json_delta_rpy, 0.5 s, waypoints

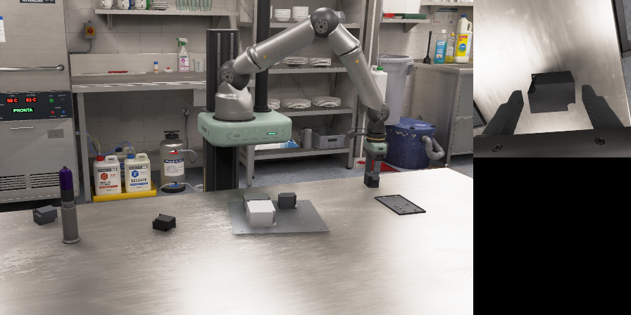R 341 427 46, 0 0 -100, -97 24 0, 70. Base. Camera 1759 -565 595, -91 31 -29, 31 95 2

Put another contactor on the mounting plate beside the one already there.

{"arm": {"position": {"x": 0.2, "y": 0.0, "z": -16.3}, "rotation": {"roll": 0.0, "pitch": -0.1, "yaw": 0.0}}, "base": {"forward": 0.0, "left": 0.1, "turn_left": 0.0}}
